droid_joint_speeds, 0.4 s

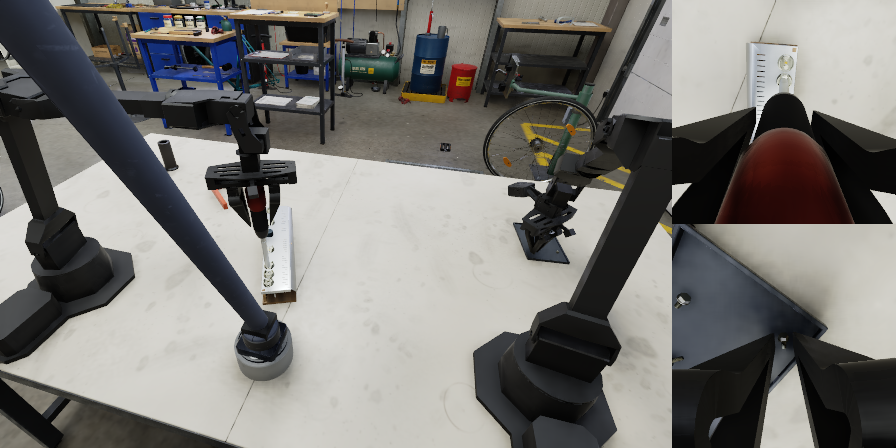R joints -9 14 113 2 52 -55, 429 -525 21, 2 2 -100, -70 71 0, 11. L joints 77 12 80 1 87 100, 151 56 194, -1 -1 -100, -39 92 -1, 34. Camera -310 -211 571, 77 20 -60, 26 -97 1

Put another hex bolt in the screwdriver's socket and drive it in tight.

[0.00, 0.01, 0.01, 0.00, -0.03, 0.01, 0.84, 0.00, 0.00, 0.00, 0.00, 0.00, 0.00, 0.64]
